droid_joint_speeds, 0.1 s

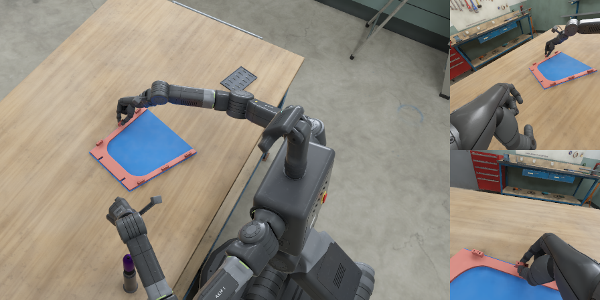R joints 77 20 -59 53 52 -50 52, 755 -117 37, 10 46 -88, 97 -23 0, 0, tips 15 37 124, 16 54 126, 7 45 63, -10 43 56, -22 42 51. L joints 64 79 -37 116 99 -69 22, 446 288 192, -11 -33 -94, -94 33 0, 29, tips 16 -16 107, 16 -77 107, 6 -44 74, -10 -40 66, -22 -39 59. Torso joints 186. Base. Camera 0 929 1631, 17 -57 -80, -89 -44 12

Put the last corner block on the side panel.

[0.01, -0.07, -0.03, -0.04, -0.10, 0.00, 0.07, 1.00, 0.000, 0.000, 0.000, 0.000, 0.000, 0.000, 0.000, 0.000, 0.000, 0.000, 0.000, 0.000, 0.000, 0.000, 0.000, 0.00, 0.00, 0.00, 0.00, 0.00, 0.00, 0.00, 0.69, 0.000, 0.000, 0.000, 0.000, 0.000, 0.000, 0.000, 0.000, 0.000, 0.000, 0.000, 0.000, 0.000, 0.000, 0.000, 0.000, 0.000, 0.000, 0.00]
